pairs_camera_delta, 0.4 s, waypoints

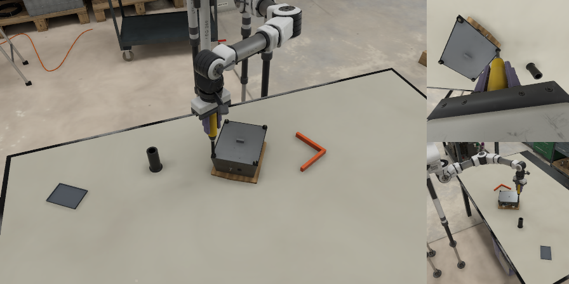R -3 -47 1062, 3 69 72, -80 45 -40, 30. Base. Camera 954, -4 -70 -72

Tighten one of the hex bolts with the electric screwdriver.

position x=+1 y=+4 z=+3 rotation rx=+0.0 ry=+0.3 rz=-0.3 grip=-10 | base forward=+0 left=+0 turn_left=+0.0
